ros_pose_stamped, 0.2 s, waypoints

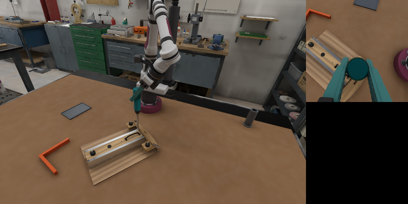R 278 53 244, 1 -57 -82, -100 -2 0, 34. Camera 785 336 599, -78 -30 -55, -39 92 4
pose: {position: {x: 0.2780, y: 0.0529, z: 0.2444}, orientation: {x: 0.681, y: -0.670, z: 0.212, w: 0.208}}
gripper: {position: 0.0343}

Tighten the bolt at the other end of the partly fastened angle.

pose: {position: {x: 0.2777, y: 0.0527, z: 0.2448}, orientation: {x: 0.681, y: -0.670, z: 0.212, w: 0.208}}
gripper: {position: 0.0250}
